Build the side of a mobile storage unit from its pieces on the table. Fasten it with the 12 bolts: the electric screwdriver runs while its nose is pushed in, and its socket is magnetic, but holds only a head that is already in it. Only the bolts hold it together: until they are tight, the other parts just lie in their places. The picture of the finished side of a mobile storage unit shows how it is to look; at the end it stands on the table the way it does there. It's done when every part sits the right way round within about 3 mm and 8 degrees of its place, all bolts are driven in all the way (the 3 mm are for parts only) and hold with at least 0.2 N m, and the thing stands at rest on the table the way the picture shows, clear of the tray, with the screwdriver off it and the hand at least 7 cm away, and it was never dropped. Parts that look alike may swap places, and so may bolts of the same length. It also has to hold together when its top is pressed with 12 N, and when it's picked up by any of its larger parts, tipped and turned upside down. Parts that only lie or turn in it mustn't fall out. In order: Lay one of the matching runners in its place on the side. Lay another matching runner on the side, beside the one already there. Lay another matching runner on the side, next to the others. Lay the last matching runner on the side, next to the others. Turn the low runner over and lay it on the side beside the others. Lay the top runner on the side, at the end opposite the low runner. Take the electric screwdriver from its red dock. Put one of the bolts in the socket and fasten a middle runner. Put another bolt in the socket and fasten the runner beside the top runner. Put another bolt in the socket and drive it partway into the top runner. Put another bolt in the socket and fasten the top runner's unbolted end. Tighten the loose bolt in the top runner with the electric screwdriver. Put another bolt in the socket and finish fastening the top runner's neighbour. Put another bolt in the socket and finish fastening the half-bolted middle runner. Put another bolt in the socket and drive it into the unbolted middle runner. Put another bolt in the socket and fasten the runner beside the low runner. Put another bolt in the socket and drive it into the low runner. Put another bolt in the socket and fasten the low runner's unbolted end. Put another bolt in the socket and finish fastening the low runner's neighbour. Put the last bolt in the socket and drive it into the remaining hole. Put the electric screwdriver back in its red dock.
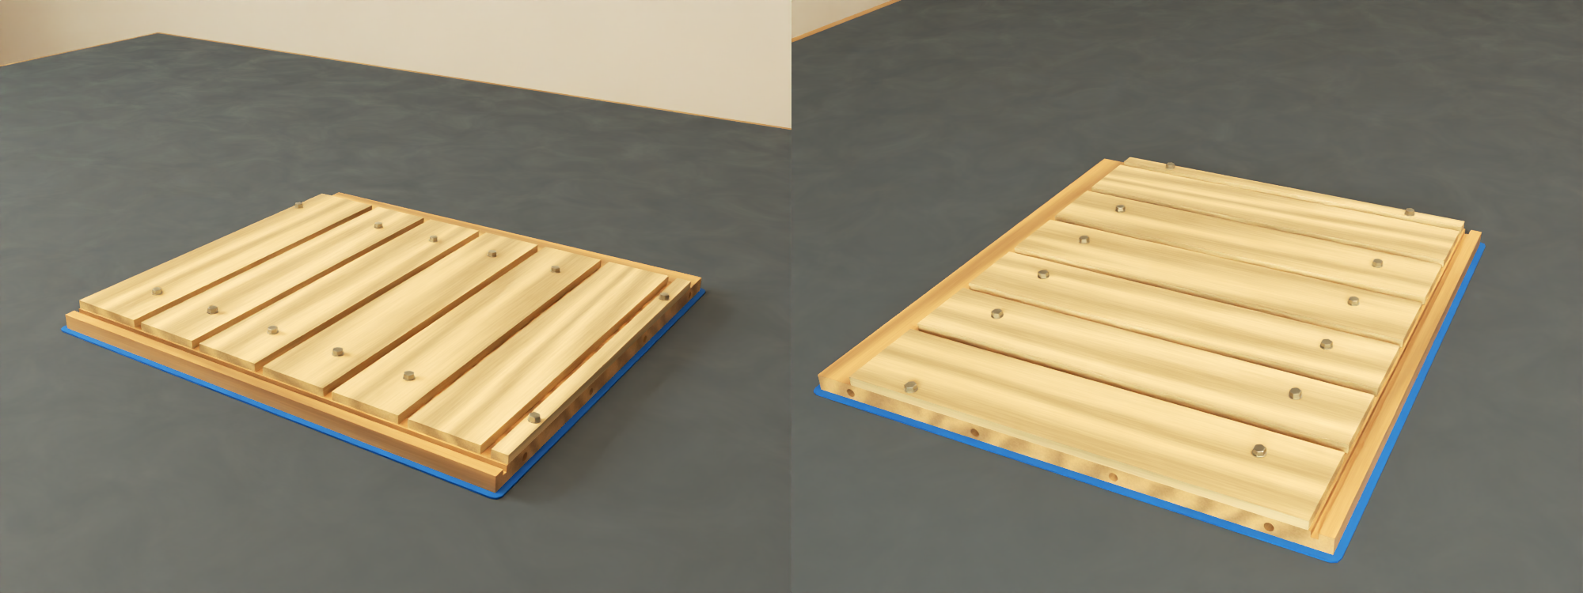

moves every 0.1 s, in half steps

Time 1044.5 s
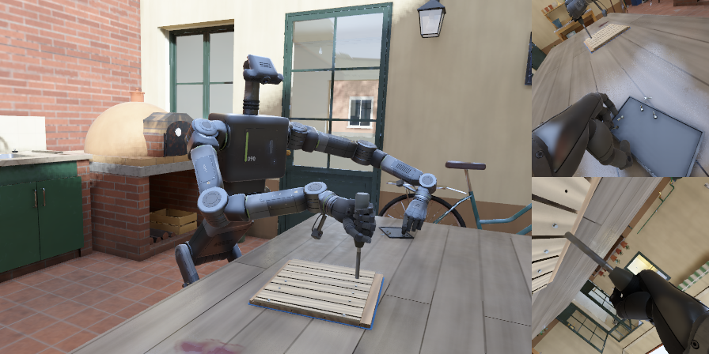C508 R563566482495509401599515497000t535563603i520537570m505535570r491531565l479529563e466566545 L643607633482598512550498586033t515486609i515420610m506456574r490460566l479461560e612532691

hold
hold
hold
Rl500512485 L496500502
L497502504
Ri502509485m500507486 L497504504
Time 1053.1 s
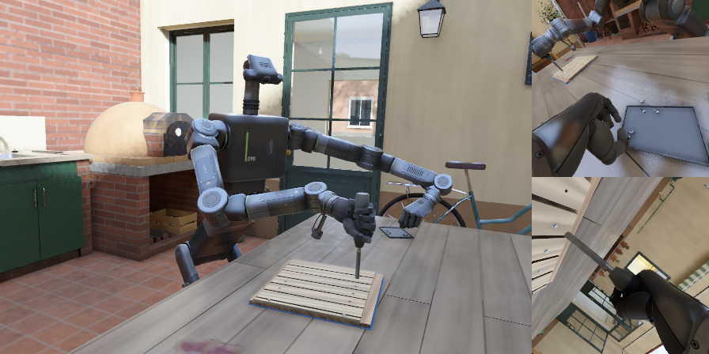C508 R563566482495509401599515497000t535563603i520537570m505535570r491531565l479529563e466566545 L643601627482597517585507553004t517467606i518440608m506457574r490460566l479461560e612535667

L492498502500510500500
L478498506500532500500
L465498510500552500500e502490495
Ri502509485 L462498514500560500500
L462498514500560500500
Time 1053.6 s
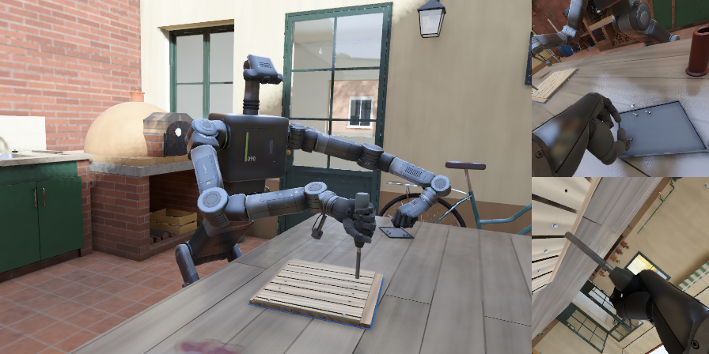C508 R563566482495509401599515497000t535563603i520537570m505535570r491531565l479529563e466566545 L637602629488597522597507524004t517467607i518440608m506457574r490460566l479461560e612534666

L463498511500560500500
L466498508500560500500
L470498506503560501500
L472498507503560501500
L473498509500560500500e502488499
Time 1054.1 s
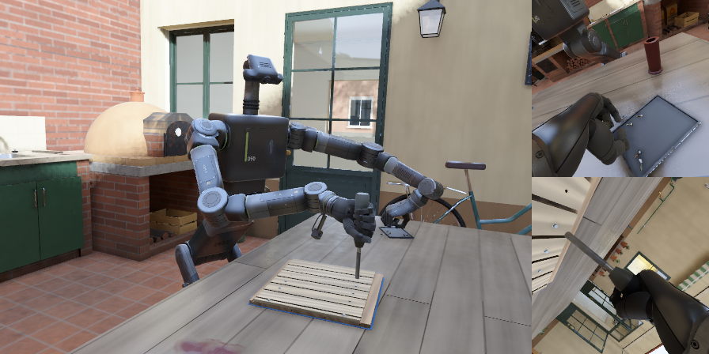C508 R563566482495509401599515497000t535563603i520537570m505535570r491531565l479529563e466566545 L630602631501597526595507469004t517467606i518440608m506457574r490460566l479461560e613532667

L478498509500560500500
L481498507500560500500
L481500507500560500500e505482497
L485498505500560500500
L487496506502560499500e504480498
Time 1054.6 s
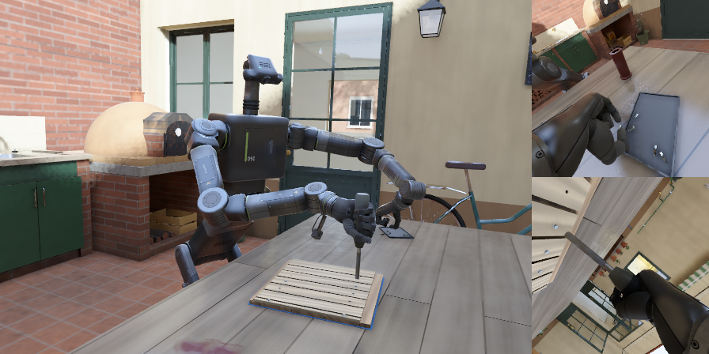C508 R563566482495509401599515497000t535563603i520537570m505535570r491531565l479529563e466566545 L626603633514597521565507424004t517467606i518440608m506457574r490460566l479461560e614528668

Ri501509485 L489496505502560499500e503474496
L491498504500560500500
L491498504501560502500e502480504
L493498503500550500500
Rl499512485 L496496500500528500500
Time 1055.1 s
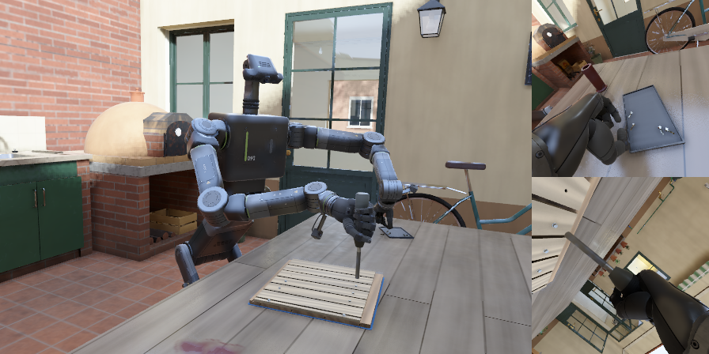C508 R563566482495509401599515497000t535563602i520537570m505535570r491531565l479529563e466566545 L625603634522597512521507402004t517467606i518439608m506457574r490460566l479461560e614522669

Rr498513489
L498496501
hold
hold
Rr499512488
hold
hold
Ri501509484
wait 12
Ri502509484
hold
hold
Rr499512487
hold
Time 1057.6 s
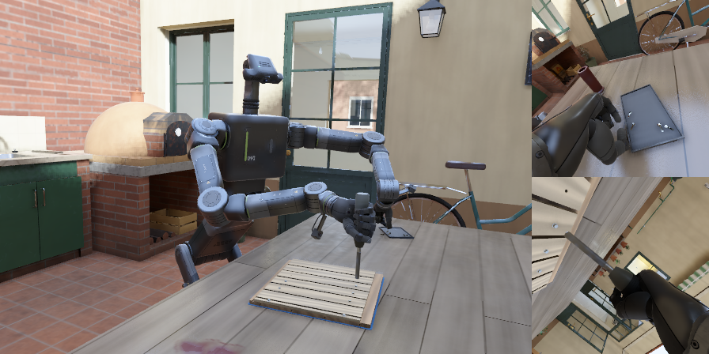C508 R563566482495509401599515497000t535563603i520537570m505535570r491531565l479530563e466566545 L625603634523597511514507401004t517467606i518439608m506457574r490460566l479461560e614522670

hold
hold
hold
Rr498512488
hold
Rm500507486
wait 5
Rm500507487l498511485
Ri501509485
Rl499511485
hold
hold
L501496497499492498500t500505500i499495500
L506492490495474498500t500510500i499490500
Rr499513488 L513492485493456499500t499514501i498485500
L518492482491444500500t498514503i498485503
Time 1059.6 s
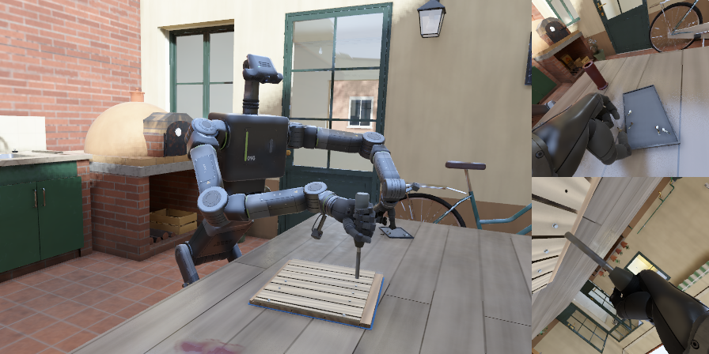C508 R563566482495509401599515497000t535563603i520537570m505535569r491531565l479529563e466566545 L626602632522597512530505405018t517476607i517430608m506457574r490460566l479461560e614523668

L520494481491438500500t498511503
L519494480490436498500
L515496481492446497500
L508496489495470498500e500500491
hold
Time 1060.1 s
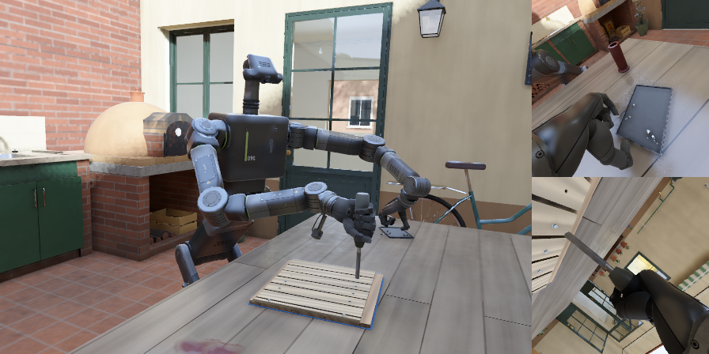C508 R563566482495509401599515497000t535563603i520537570m505535569r491531565l479529563e466566545 L631601628516598514571499429034t515487610i515420611m506457574r490460566l479461560e614525665

hold
hold
hold
hold
hold
hold
hold
hold
hold
Rl500512485
hold
hold
hold
hold
hold
Rl499511485
hold
hold
Rm500508488l499511485
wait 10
Ri502509484m501507487l498511485
hold
hold
Rl499511485
hold
Rm500507487
hold
hold
hold
hold
hold
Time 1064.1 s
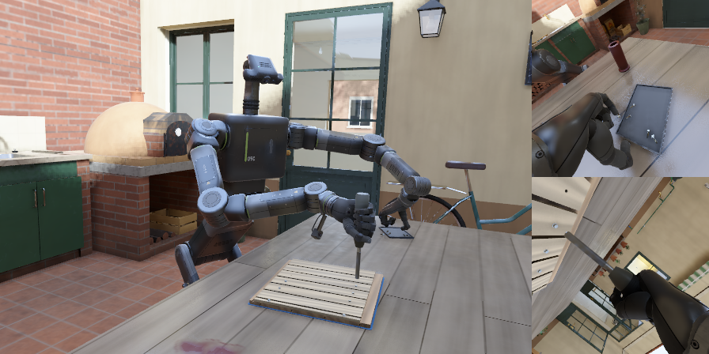C508 R563566482495509401599515497000t535563603i520537570m506535570r491531565l479529563e466566545 L631601627516598514571498429034t515487610i515420611m506457574r490460566l479461560e614525666

Rr498513489l499512484 L499498503500498500500
L507508510500488500500
L515518517500480500500
Ri501509484m500507487 L512524516500482500500
Rr498512488 L504522509500490500500
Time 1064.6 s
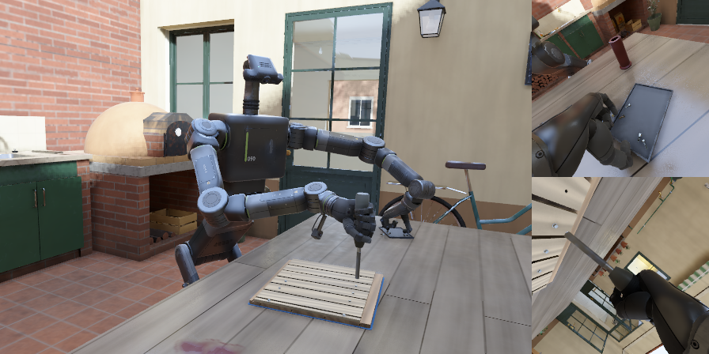C508 R563566482495509401599515497000t535563603i520537570m506535570r491531565l479530563e466566545 L634606630514598516578499438034t515487610i515420611m506457574r490460566l479461560e614527666

L499514503500496500500
hold
Rl500512484
hold
Rr499512488
Rl499511484 L498498501
L496502502
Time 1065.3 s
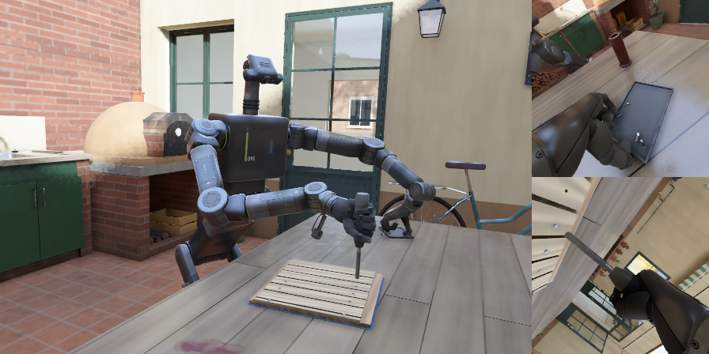C508 R563566482495509401599515497000t535563603i520537570m505535570r491531565l479530563e466566545 L634607630514598516579499439034t515487610i515420611m506457574r490460566l479461560e613528665

L496506502
L496506502
L497504504
Rl499511485 L498496501
hold
hold
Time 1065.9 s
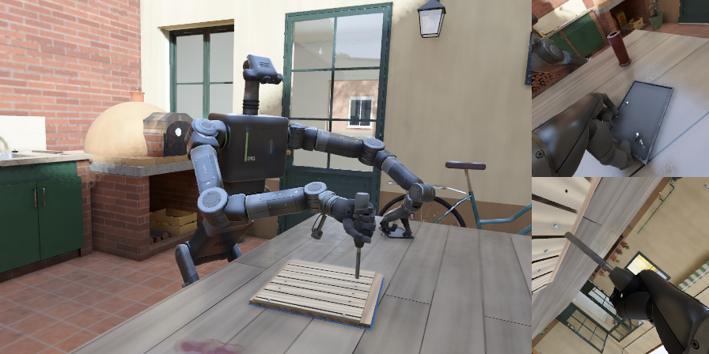C508 R563566482495509401599515497000t535563603i520537570m505535570r491531565l479529563e466566545 L634608630514598516579499439034t515487610i515420611m506457574r490460566l479461560e613529665

hold
hold
hold
hold
Ri501509485
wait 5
L498498501
L501502502
L505504502
L512504503
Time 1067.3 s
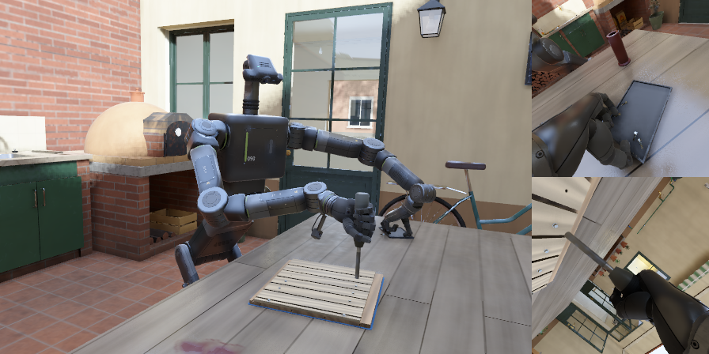C508 R563566482495509401599515497000t535563603i520537570m505535570r491531565l479529563e466566545 L635609631514598516579498439033t515486609i515420611m506457574r490460566l479461560e613529665

L515502504
L517502503
Ri502509485 L516500501
L515498499
L514492497
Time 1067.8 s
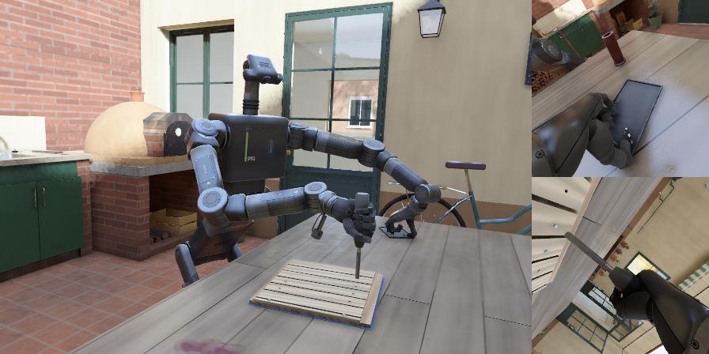C508 R563566482495509401599515497000t535563603i520537570m505535570r491531565l479529563e466566545 L640609631514598516579499439033t515486609i515420611m506457574r490460566l479461560e613530662

L508480498
L498470501t501497497i501504497
L490472503500502500500t501491497i501509497
Rm499507487r499512488 L486480503503502501500t501488497i501511497
L482488500503504501500t501490499i501510499
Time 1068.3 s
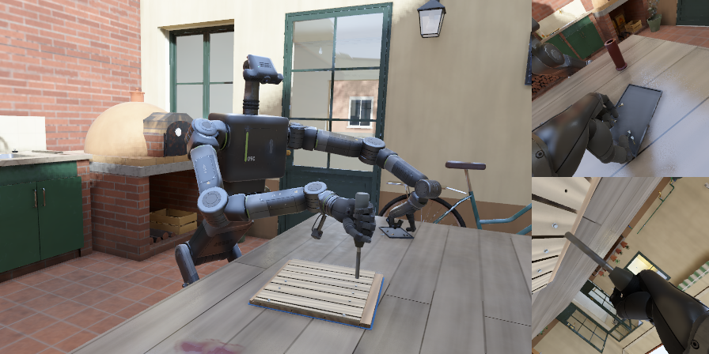C508 R563566482495509401599515497000t535563603i520537570m505535570r491531565l479529563e466566545 L639604631514598517578500438019t516477607i517430608m506457574r490460566l479461560e613528664

L479490499504504503500t501491500i501508500
L479492502505504502500
L480492501505504502500i501505500
Rm500507486 L481492502504506503500t500503499i500502499
L483492502504506503500t500498497i501509496m500500498r500500498l500500498
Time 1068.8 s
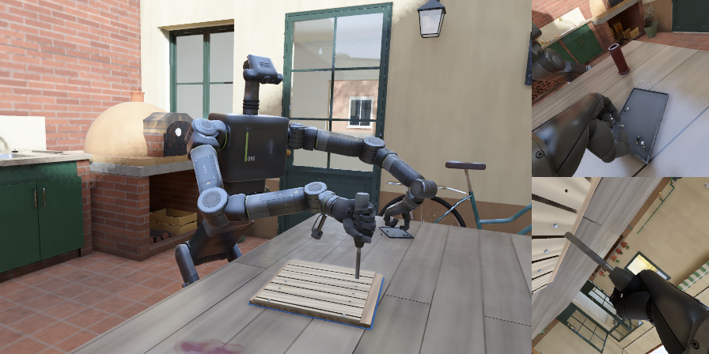C508 R563566482495509401599515497000t535563603i520537570m505535570r491531565l479529563e466566545 L634603631513597519575504434010t517472606i518437607m506457574r490460566l479461560e613527665

L483494502t501488494i503515493m500500497r500500497l500500497
Rm501507487 L483494502503504501500t502482492i504517491m500500497r500500497l501500497
L483494502504504503500t500504502i499494503m500500499r500500499l501500500
L485492501504504503500t500506504i498489506m500500502r500500502l500500502
L489494501503502501500t499506504
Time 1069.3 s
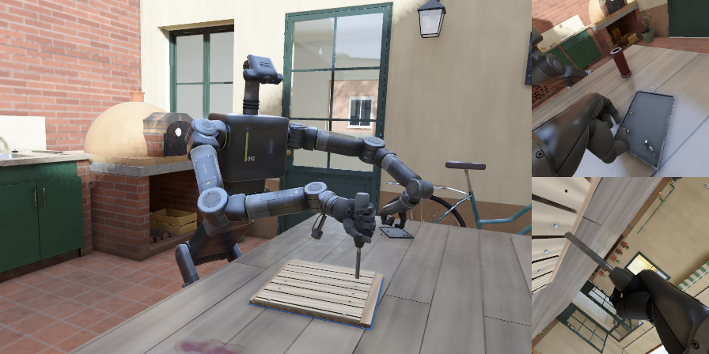C508 R563566482495509401599515497000t535563603i520537570m506535569r491531565l479529563e466566545 L631602631512597522573507432004t518467605i518440607m506457572r490460565l479461558e613527665

Lm500500502r500500502l500500502
Ri501509484 L496498502m500500502
Rm500507487 Lm500500501
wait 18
Rl499512486
hold
hold
hold
Rl498511485
hold
hold
hold
Rl499511485
hold
hold
hold
Rr498512487
hold
hold
hold
Ri502509485
L498498501500502500500
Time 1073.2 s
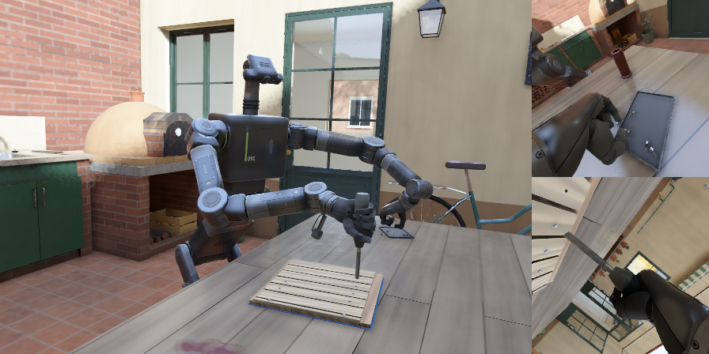C508 R563566482495509401599515497000t535563603i520537570m506535570r491531565l478530563e466566545 L630602632512597522573507432005t517468606i518438608m506457574r490460566l479461560e613527665

Rr499512488l500512484 L499500503500514500500
L497502504500528500500e501492497
Rm500508488 L495502504500536500500
Ri501509485 L496504506500538500500
L498504505500538500500
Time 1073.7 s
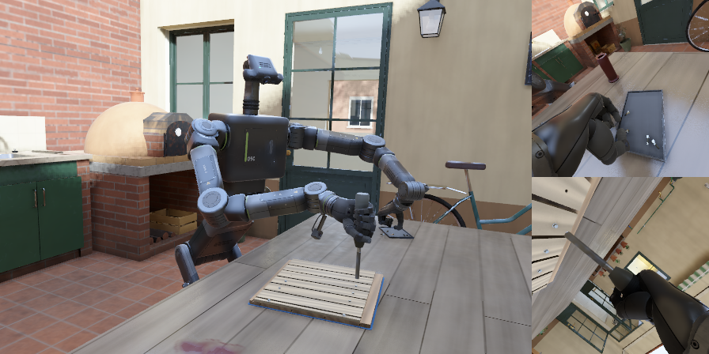C508 R563566482495509401599515497000t535563603i520537570m505535570r491531565l479530563e466566545 L631603633517597518552507415005t517468606i518438608m506457574r490460566l479461560e614526665

Rl499511485 L497504504500536500500
L497504504499536498500
L496506506499536498500
Rl499511485 L496506506500536500500
L496506506502536499500
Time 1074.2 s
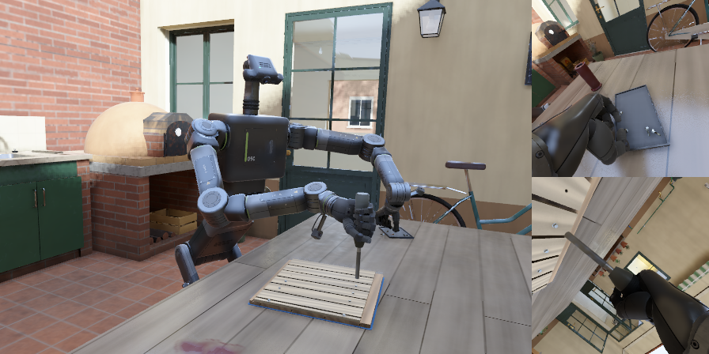C508 R563566482495509401599515497000t535563603i520537570m505535570r491531565l479530563e466566545 L631605634522597512521507402005t517468606i518438608m506457574r490460566l479461560e614525668

L497512504500526500500
L498520501500512500500e498502492
L498516501
hold
hold
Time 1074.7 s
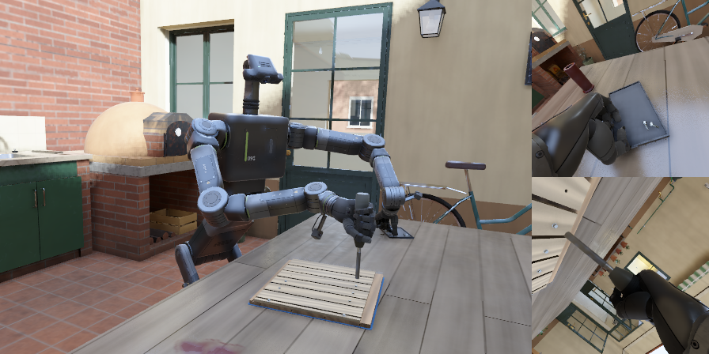C508 R563566482495509401599515497000t535563603i520537570m505535570r491531565l479530563e466566545 L631609634523597510512507401005t517468606i518438608m506457574r490460566l479461560e614525668

hold
Rm500507487 L498498501
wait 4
Rr498513489
hold
hold
Rl499511485
hold
L498498501
L496502502
Rr499512488 L496506502
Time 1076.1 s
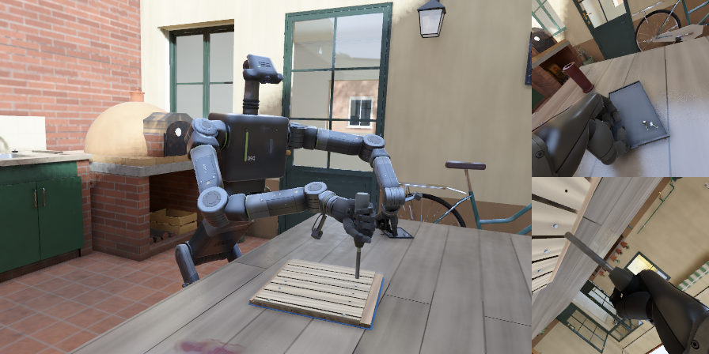C508 R563566482495509401599515497000t535563603i520537570m505535570r491531565l479530563e466566545 L631609634523597510512507401005t517468606i518438608m506457574r490460566l479461560e614526668

L497506499
L498496501
L498496501t500501501
L498498501
hold
hold
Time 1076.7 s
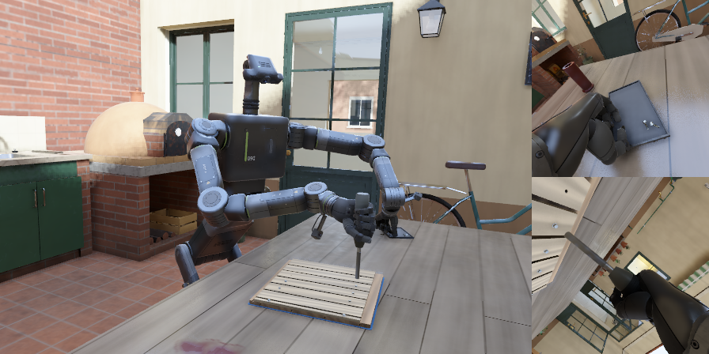C508 R563566482495509401599515497000t535563602i520537570m505535570r491531565l479530563e466566545 L631610634523597510512507401005t517468606i518438608m506457574r490460566l479461560e614526668

Lt500501500
hold
Lt500495500i500505500
L497500499
L497502499501502497500t500496500i501505500
Li501505500
Lt500498500i501505500
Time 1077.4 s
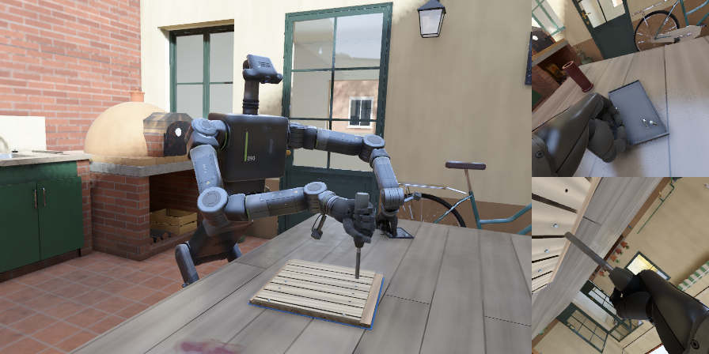C508 R563566482495509401599515497000t535563603i520537570m505535570r491531565l479530563e466566545 L631610633524597509512507401000t518464607i519445608m506457574r490460566l479461560e614526667

Lt499498500i500505500
Lt499497500
Lt499501499i500501499
Lt500496498i501505497m500500499r500500499l500500499
Lt501492495i502509494m500500497r500500497l500500497
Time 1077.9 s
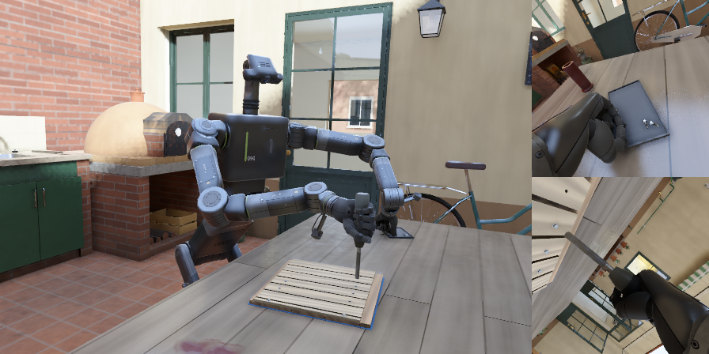C508 R563566482495509401599515497000t535563603i520537570m505535570r491531565l479530563e466566545 L631610634524597510512507401000t518462606i519449608m506457574r490460566l479461560e614526667

Ri502509484 Lt502488493i503512492
Lm500500497r500500497l501500497
Lm500500497r500500497l501499498
Lm500500497l501499498
Lm500500497r500500497l500500498
Lm500500497l500500498
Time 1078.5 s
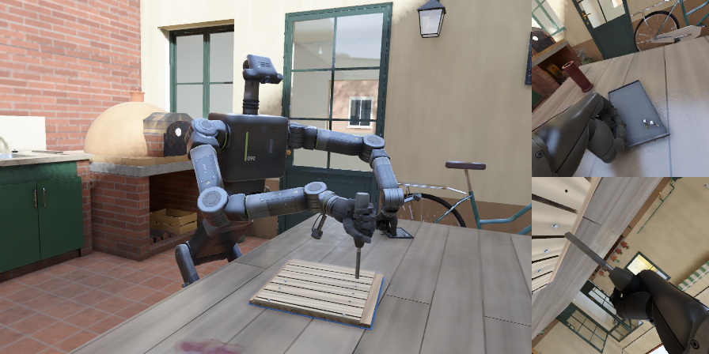C508 R563566482495509401599515497000t535563603i520537570m505535570r491531565l479529563e466566545 L631610634524597510512507401000t518462606i519449608m507457569r490460561l479460555e614526667

Lm500500497r500499497l500500498
Lm500500497l500499498
Rr499512487 Lm500500497r500499498
Lm500499498l500499499
Lr499499499l500499499
Lm500499499
Lr500499499
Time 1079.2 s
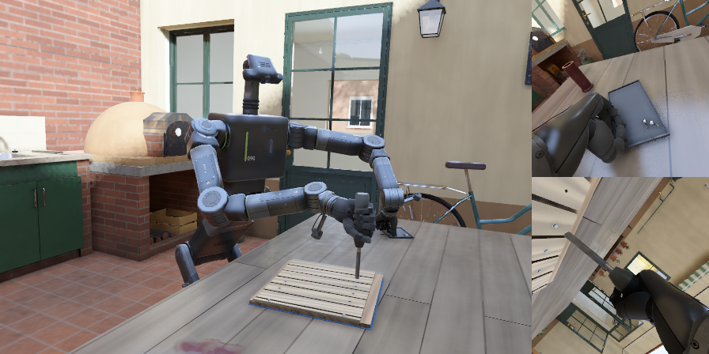C508 R563566482495509401599515497000t535563603i520537570m505535570r491531565l479529563e466566545 L631610634524597510512507401000t518462606i519449608m507456563r490459557l478459552e614526667

Ri501509485 Lt501488493r500499499
hold
Rr498512488 Lr500499499
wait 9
Rr499513488
R498494501m501507486 L498492501
R498486501 L496476502
R500482504 L487460506500494500500
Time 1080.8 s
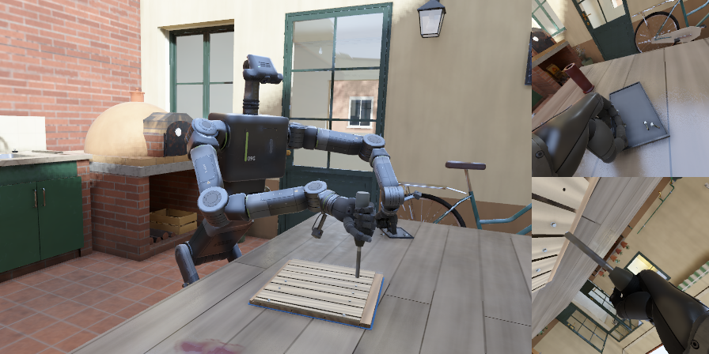C508 R563565482495509401599515497000t535563602i520537570m506535569r491531565l479529563e466566545 L630607634524597510512507401000t518462606i519449608m507455563r490457556l478458551e614525668

R502484513505500497500 L469452513500480496500
R507490519512498497500 L450450524500466491500e503470521
R510494522516498497500m500507487 L432448538498452487500
R511496523520498495500 L421448547499444485500
R513500527522498494500 L416450547499442485500e499484549
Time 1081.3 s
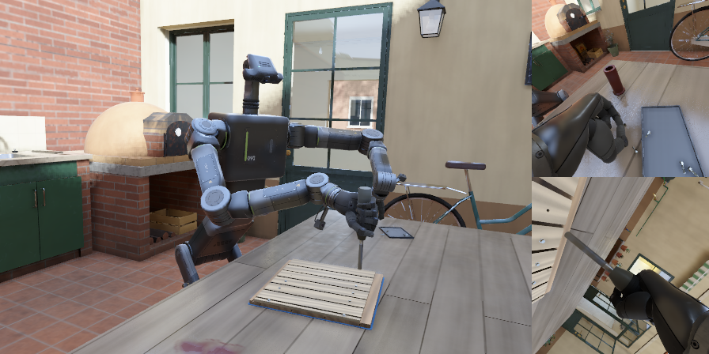C508 R566564487497521402599512500000t535563603i520537570m506535569r491531565l479529563e468565545 L615595643529594519548503412000t518462606i519449608m507455563r490457556l478458551e615520677

R514502529522498494500 L418450542499442485500
R514502529520498495500 L423452538499442485500
R514502529520498495500 L430460525502442486500
R514504529522496494500 L444470505508440489500
R513504527522496494500r499513489 L461480483514440493500
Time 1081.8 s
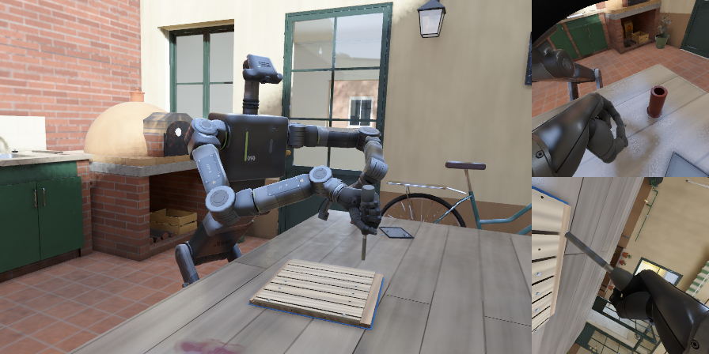C508 R570566494500536407600507503000t535563602i520537570m506535569r491531565l479529563e472565547 L599585649528590533582496443000t518462606i519449608m507455563r490457556l478458551e614517687

R513502527522498494500 L477490467522442496500e505500460
R514500529522498494500 L488496457526442499500
R514500529520498495500 L495502449526440499500
R511502528520498495500 L497506444526442499500
R512500530522498494500r498512488 L498504441526442499500
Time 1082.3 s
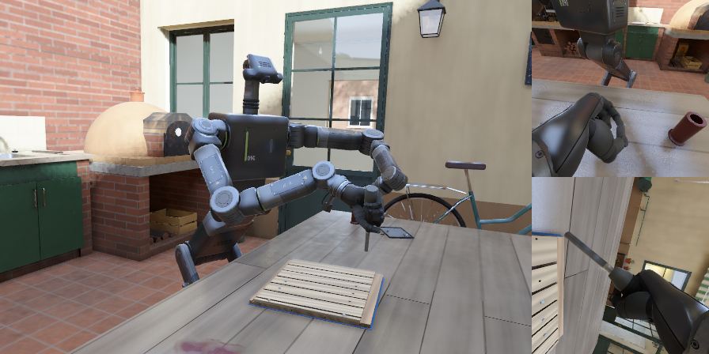C508 R575569502505553415600501506000t535563603i520537570m506535570r491531565l479530563e475565549 L595585637501577564600501498000t518462606i519449608m507455563r490457556l478458551e615519674

R512500530522498494500 L499502443526442499500e499514452
R514500529519498493500 L500502445526442499500
R516502528519498493500 L501504446526444499500
R513500527520498495500 L501506446526444499500
R511502528520498495500 L501508446526444499500
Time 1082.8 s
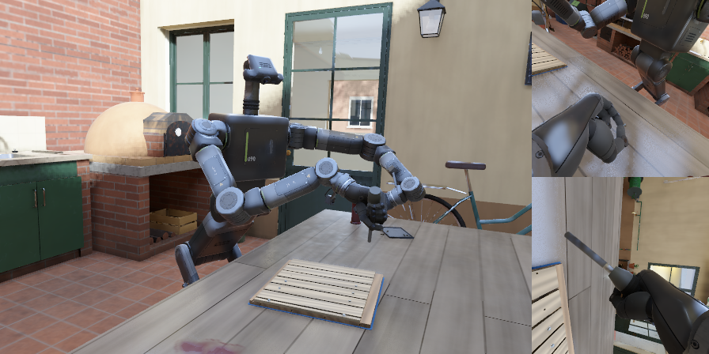C508 R579570510509566426600495508000t535563603i520537570m506535569r491531565l479529563e479566551 L595586622465560572587494548000t518462606i519449608m507455563r490457556l478458551e614524664

R511502528520496495500e508494503 L501506446525444497500
R511502528522496494500e504486494 L501504446525442497500
R513498527522498494500e504484489 L501504448528442498500
R513500527520498495500 L500504449528442498500e498522510
R514500529520498495500 L500502449526442499500e498532523
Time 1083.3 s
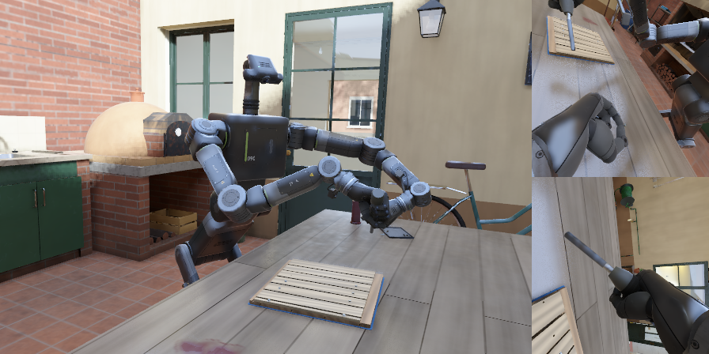C508 R584572517515578439599488509000t535563603i520537570m506535569r491531565l479529563e480564551 L594587607431544557552476582000t518462606i519449608m507455563r490457556l478458551e613528662

R512500530520498495500 L501502451526442499500e498534532
R510502529520498495500 L500504453526442499500
R509504527520496495500 L497504453526442499500
R510504524515498495500m500508487e504496503 L494500452526442499500
R506504522510498497500i502509484 L493500450528442498500
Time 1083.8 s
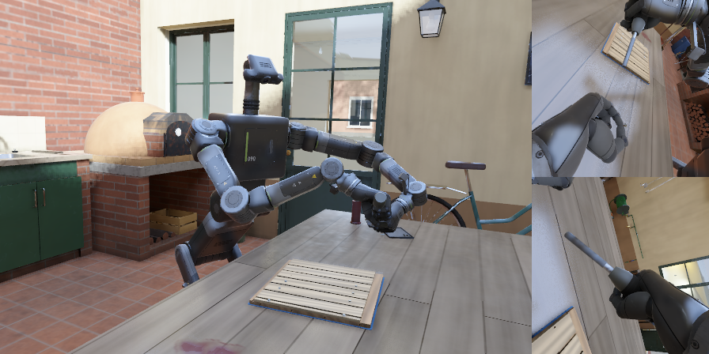C508 R587574525519585451598483508000t535563602i520537570m506535570r491531565l479530563e482565553 L593588593409535524506455589000t518462606i519449608m507455563r490457556l478458551e613532670

R504502518e499492494 L496500451528442498500
R502504517502500499500 L496502451527442496500
R500502513 L494502452525442497500
R501504515i501509484 L494500452526442499500
R501502515r499512488 L492500451528440498500
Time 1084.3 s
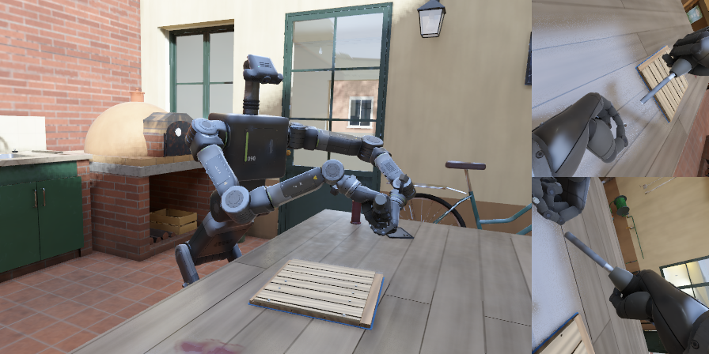C508 R588576529520586452598482508000t535563603i520537570m505535570r491531565l479529563e482565553 L593589579408536484463435567000t518462606i519449608m507455563r490457556l478458551e614526675

R501502515 L493496459521452498500
R500504513 L495496476511474499500
R498506514 L497498493
R499506516
R500504513m500508488
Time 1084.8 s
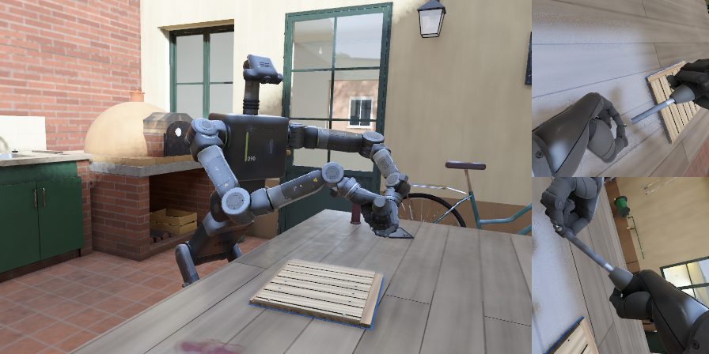C508 R589579532520586452598482508000t535563603i520537570m505535570r491531565l479529563e483567555 L592589574412538472453431555000t518462606i519449608m507455563r490457556l478458551e615522673

R499500507
L498496501
hold
hold
hold
hold
hold
hold
Rm500507487
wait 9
Rl500512485
hold
hold
hold
hold
R497496504
R497498508 Li502511493
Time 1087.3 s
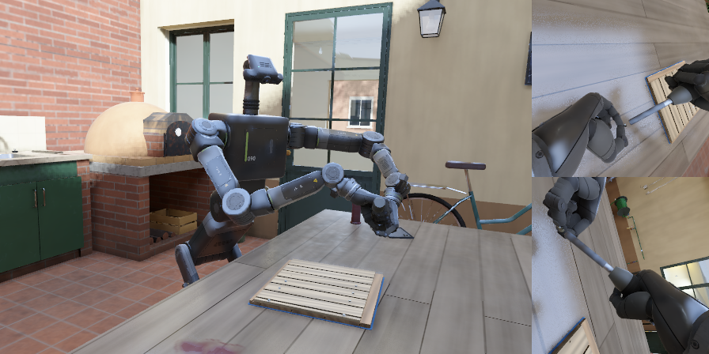C508 R589579533520586452598482508000t535563603i520537570m505535570r491531565l479530563e483567556 L593589574412538472453431555000t518462606i519449608m507455563r490457556l478458551e615522673

R496500511l499511485
R497498508
hold
R498496501l499511485
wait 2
R497498504
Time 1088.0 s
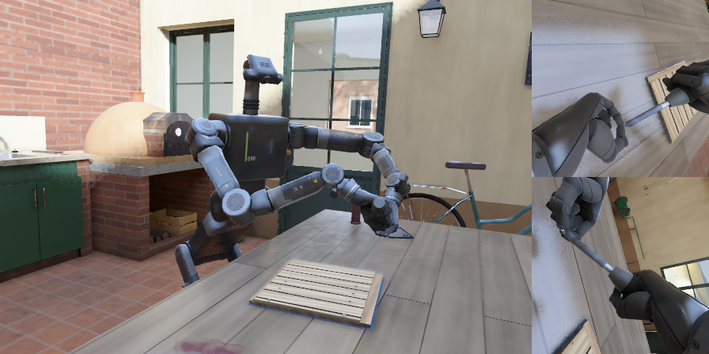C508 R589580534520586452598482508000t535563603i520537570m505535570r491531565l479530563e483568556 L593589574412538472453431555000t518462606i520450608m507455563r490457556l478458551e615522673

R499502507
R498504510
R497504508l499511485
R496504506
R497502508
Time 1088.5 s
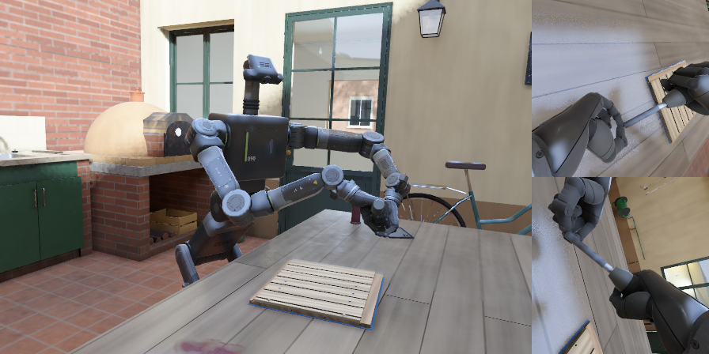C508 R589581536520586453598482508000t535563603i520537570m505535570r491531565l479529563e483569557 L593589574412538472453431555000t517462606i520449608m507455563r490457556l478458551e615522673

Li502511492
R499500507
R499500507
R497500508i502509485
R497500508
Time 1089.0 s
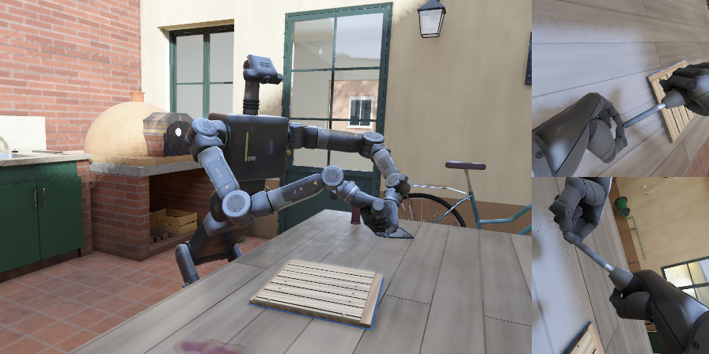C508 R589582536520586453598482508000t535563603i520537570m505535570r491531565l479529563e483569558 L593589574412538472453431554000t516462606i519449608m507455563r490457556l478458551e615522674

R497502508
R498502510
R498502510
R499502512 Lt503488492
R499504512
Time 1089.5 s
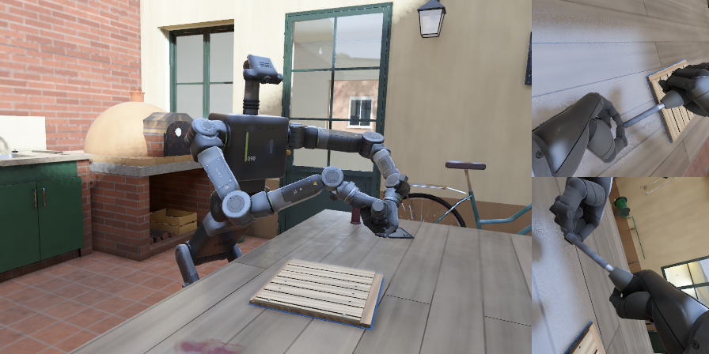C508 R590582537520586453598482508000t535563603i520537570m505535570r491531565l478529563e483570558 L593589575412538472453431554000t517462606i519450608m507455563r490457556l478458551e615522674

hold
R498502510
R498496505
R496490497r498512488
R496486495
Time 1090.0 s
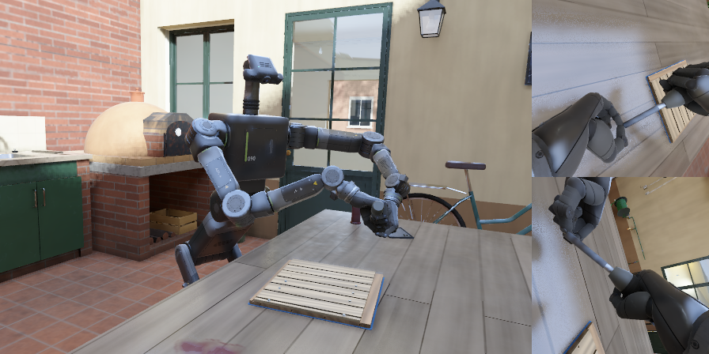C508 R590582536520586453598482508000t535563603i520537570m505535570r491531565l478529563e483569558 L593589574412538472453431554000t518462606i519450608m507455563r490457556l478458551e615522674

R496486497 Li502511493
R497488499
R498490501
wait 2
Ri501509484m501507486
Rr499512488
Lt502487492
